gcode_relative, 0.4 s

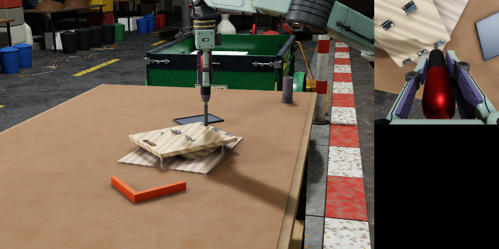R 748 58 185, -1 -1 -100, 31 -95 1, 29. Base. Camera 386 1511 483, 27 -92 -28, -96 -27 -2

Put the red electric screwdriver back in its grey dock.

G91 G1 X0.0 Y0.0 Z0.0 A0.0 B0.0 C0.0 S14.7
